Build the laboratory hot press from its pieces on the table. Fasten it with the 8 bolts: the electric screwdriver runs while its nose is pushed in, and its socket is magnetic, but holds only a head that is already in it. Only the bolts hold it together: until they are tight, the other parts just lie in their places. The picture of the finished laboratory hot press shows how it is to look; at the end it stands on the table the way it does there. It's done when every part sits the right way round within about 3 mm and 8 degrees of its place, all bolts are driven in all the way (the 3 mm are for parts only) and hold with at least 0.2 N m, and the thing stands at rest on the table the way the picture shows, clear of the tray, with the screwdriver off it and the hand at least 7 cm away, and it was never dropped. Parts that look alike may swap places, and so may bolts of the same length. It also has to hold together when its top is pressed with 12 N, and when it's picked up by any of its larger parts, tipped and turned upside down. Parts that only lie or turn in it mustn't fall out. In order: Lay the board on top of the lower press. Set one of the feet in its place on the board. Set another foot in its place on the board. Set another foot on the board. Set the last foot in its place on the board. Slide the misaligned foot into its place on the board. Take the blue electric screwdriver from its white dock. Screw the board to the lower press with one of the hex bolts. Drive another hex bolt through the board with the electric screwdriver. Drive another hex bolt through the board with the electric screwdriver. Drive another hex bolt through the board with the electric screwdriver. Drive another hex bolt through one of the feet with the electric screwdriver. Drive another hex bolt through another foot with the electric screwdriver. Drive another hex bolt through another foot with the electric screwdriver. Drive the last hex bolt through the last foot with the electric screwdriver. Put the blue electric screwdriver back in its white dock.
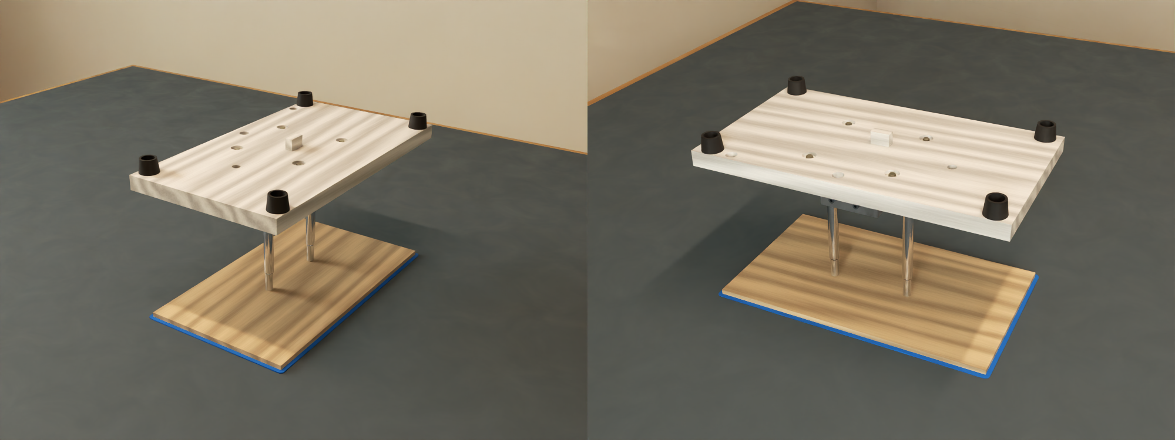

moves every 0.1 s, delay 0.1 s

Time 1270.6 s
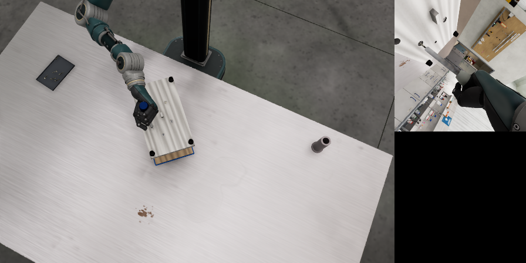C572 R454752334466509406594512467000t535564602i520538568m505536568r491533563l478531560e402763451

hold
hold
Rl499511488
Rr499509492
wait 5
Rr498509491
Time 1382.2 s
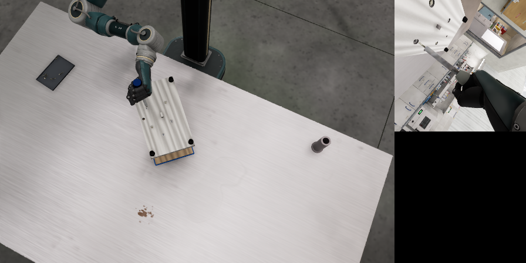C572 R442749358423511437564513424000t535564602i520538568m506536567r491533563l478531560e398759450

R502500503498500502500
R501501503
R501502501r499509492l500510488
R501502500
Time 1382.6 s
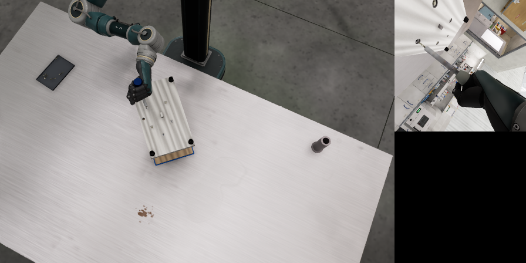C572 R441750358423509437563513424000t535564602i520538568m506536567r491533563l478531560e398759451

R501503500
hold
R501501501
hold
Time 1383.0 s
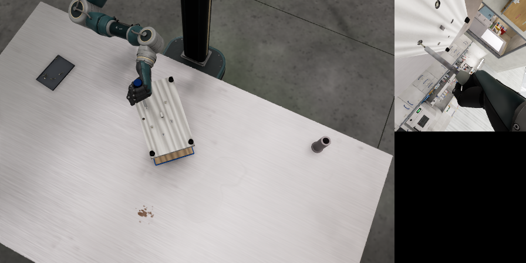C572 R441751358423508437563513424000t535564602i520538568m506536567r491533563l478532560e398760451

hold
R502500500
R502501500r498509492
R502502501
Rl499510488
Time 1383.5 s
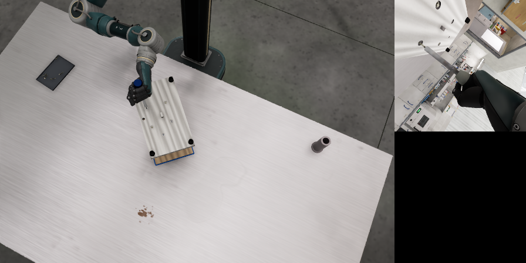C572 R441752358423509437563513424000t535564602i520538568m506536567r491533563l478532560e398760451

R501501501500500500500i500507490
R501502501
R501502501
R501502501r499509492
